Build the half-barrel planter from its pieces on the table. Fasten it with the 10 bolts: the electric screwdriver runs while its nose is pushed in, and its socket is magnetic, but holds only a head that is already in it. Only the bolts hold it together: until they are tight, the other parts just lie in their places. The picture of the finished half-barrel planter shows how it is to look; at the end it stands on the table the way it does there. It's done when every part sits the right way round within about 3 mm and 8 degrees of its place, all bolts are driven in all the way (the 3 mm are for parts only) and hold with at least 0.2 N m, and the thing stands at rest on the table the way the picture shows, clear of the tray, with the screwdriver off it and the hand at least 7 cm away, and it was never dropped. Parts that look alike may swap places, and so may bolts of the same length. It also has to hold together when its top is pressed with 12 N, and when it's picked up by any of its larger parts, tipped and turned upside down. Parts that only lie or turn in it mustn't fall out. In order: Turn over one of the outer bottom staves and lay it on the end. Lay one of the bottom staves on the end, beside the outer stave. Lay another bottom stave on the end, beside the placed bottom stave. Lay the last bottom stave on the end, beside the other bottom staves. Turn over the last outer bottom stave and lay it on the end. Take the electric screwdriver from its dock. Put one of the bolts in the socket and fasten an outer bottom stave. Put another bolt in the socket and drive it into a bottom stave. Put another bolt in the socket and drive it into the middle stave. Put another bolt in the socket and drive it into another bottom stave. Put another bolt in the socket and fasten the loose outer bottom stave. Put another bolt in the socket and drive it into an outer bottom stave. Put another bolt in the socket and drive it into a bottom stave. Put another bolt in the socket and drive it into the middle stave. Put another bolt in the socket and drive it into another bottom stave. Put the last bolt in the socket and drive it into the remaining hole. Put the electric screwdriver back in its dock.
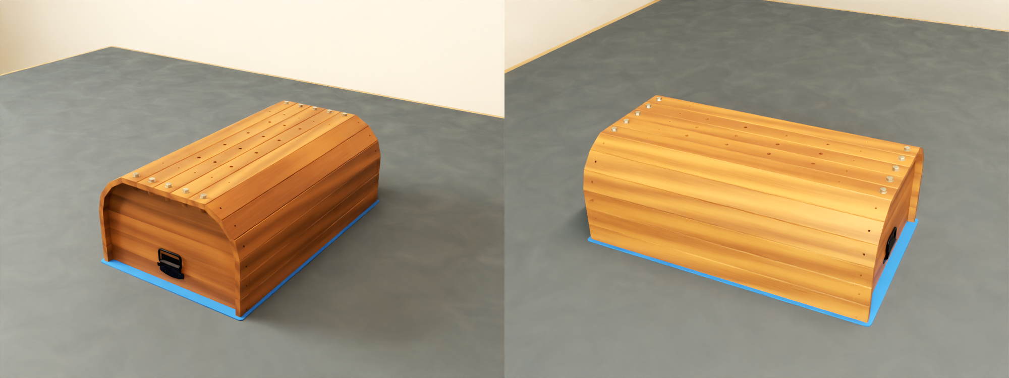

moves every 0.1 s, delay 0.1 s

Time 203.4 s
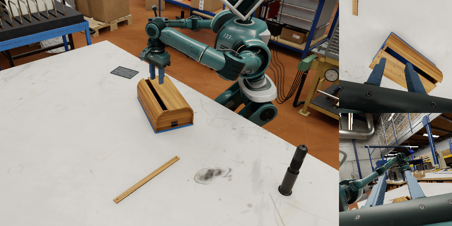C536 R486619623507460409400500492040e544655713 L488642497501600500430501572040e554609471

L501526453
L500527452
L499525453
L499525453
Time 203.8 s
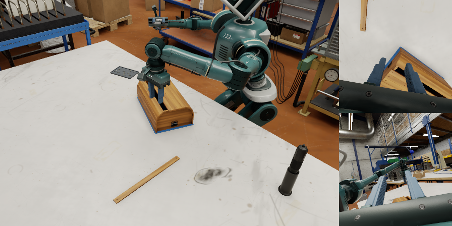C536 R486619622507460409400500492040e544655713 L488653478501600500430501572040e560615466

L500526453e508508495
L501526453
L501524454
L501527455
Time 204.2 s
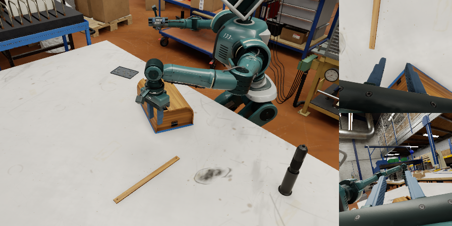C536 R486619623507460409400500492040e544655713 L488663458501600500430501572040e562619464

L499530454
L499533457
L499536461
L500539468
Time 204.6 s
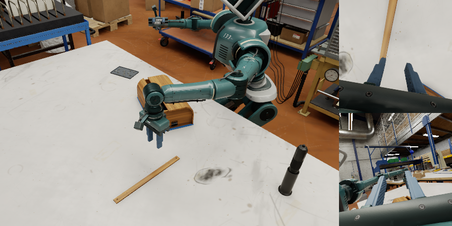C536 R486619623507460409400500492040e544655713 L489674442501600500430501572040e560624464

L500541475
L500539482
L499534489
L499527495
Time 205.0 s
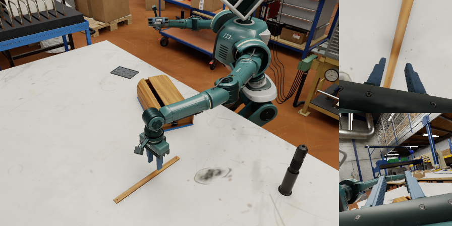C536 R486619622507460409400500492040e544655713 L489693430501600500430501572040e554631467

L500520498
L500513500
L500507500
L499503500
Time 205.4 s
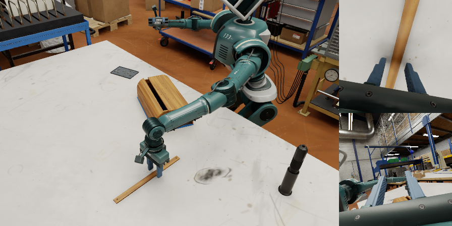C536 R486619623507460409400500492040e544655713 L489700429501600500431501572040e552635468

hold
hold
hold
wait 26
L501500500500500500497
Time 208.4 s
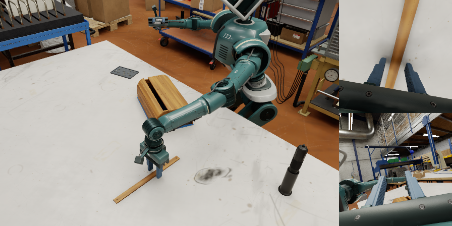C536 R486619623507460409400500492040e544655713 L489701429501600500430501572040e551635468

L501501500500500500509
L500502499500500501497
hold
L500502500500500500497
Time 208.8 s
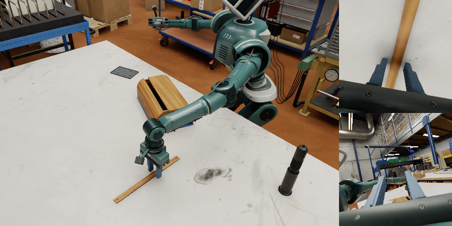C536 R486619623507460409400500492040e544655713 L489701429500600500431501572036e552635468

hold
L500502500500500500497
L500502500
L500503500
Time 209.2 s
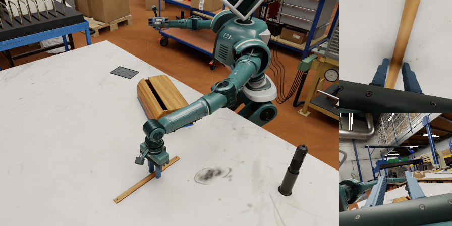C536 R486619623507460409400500492040e544655713 L489702429500600500431501572030e552636468

hold
L500500500
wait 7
L499499500
L499498500
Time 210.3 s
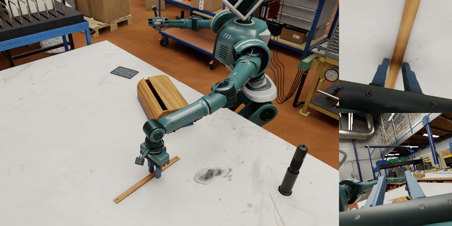C536 R486619623507460409400500492040e544655713 L489702429500600500431500572030e552636468

hold
L500499500
L500500500500500500497
L500500500500500500496
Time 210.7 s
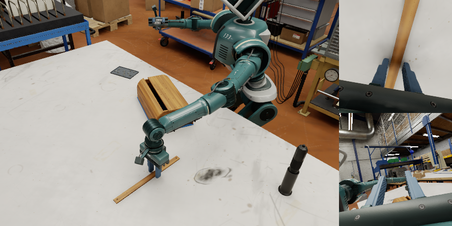C536 R486619623507460409400500492040e544655713 L488702429500600500431500572030e552636468

hold
L500500500500500500497
hold
L500500500500500500497
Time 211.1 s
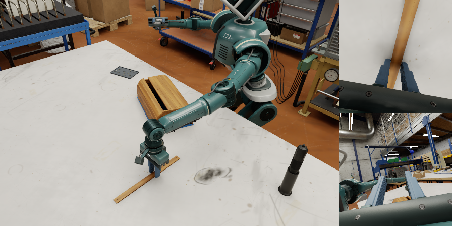C536 R486619623507460409400500492040e544655713 L488701429500600500431500572023e552636468

hold
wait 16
L500499500
L500498500
L501495500
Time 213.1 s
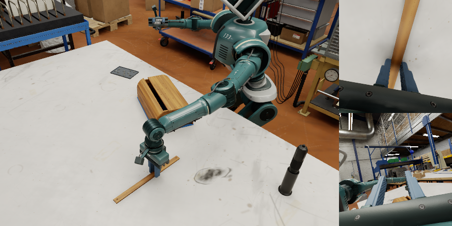C536 R486619623507460409400500492040e544655713 L488701429500600500431500572021e552636468

L501488502
L501480505
L500471510
L500464515501499500500
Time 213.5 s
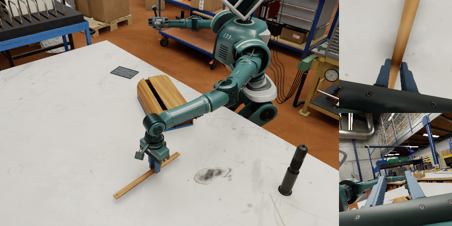C536 R486619623507460409400500492040e544655713 L489697430500600499431500572021e554633467

L500459523504498500500
L501457531507496500500
L500457540511494500500
L499459546514492500500
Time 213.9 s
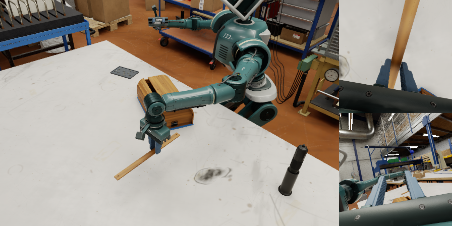C536 R486619623507460409400500492040e544655713 L489680439500600504428497570021e559627464

L500463549517491499496
L501466550519490499509
L501468551521490498500
L500468553521490498500
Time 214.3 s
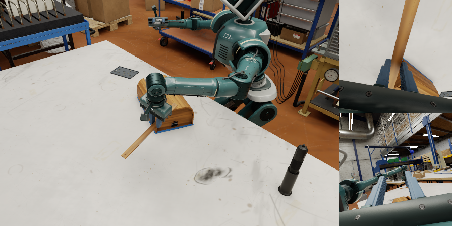C536 R486619623507460409400500492040e544655713 L489664459498597526420483558020e562624463

L499469554521490497500e504496499
L499469555521490496500
L499470556521491495500
L499472557521491495500
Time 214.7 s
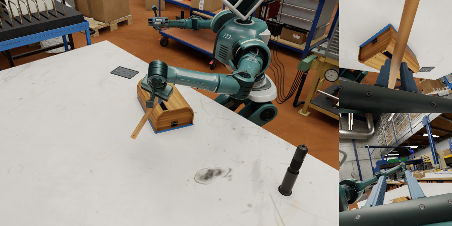C536 R486619623507460409400500492040e544655713 L489651481496585552412472539020e564623463

L500473557521492495500
L500473557521492494500
L500473556521493493500
L500473556521493493500e501500500
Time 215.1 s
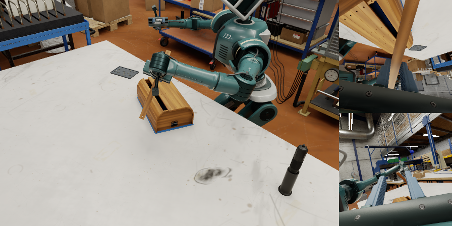C536 R486619623507460409400500492040e544655713 L489639507494565576406471517020e565624462

L500473556522494493500
L500473556522494492500
L500474555521495491500
L500475555521496491500
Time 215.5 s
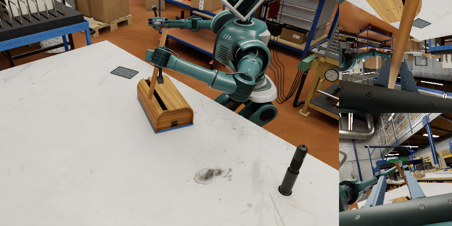C536 R486619623507460409400500492040e544656713 L490628530493541591402479502020e565624462

L499474555521496491500
L499474554521497491500
L498476553518498492500
L498479553515498494500
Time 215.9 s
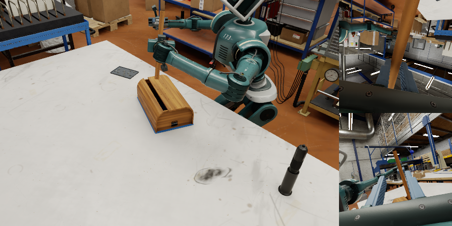C536 R486619623507460409400500492040e544656713 L490618550493518598401491495020e560626464

L498482554512498495500e476496513
L499484551508499497500
L499488544504499498500
L498491535
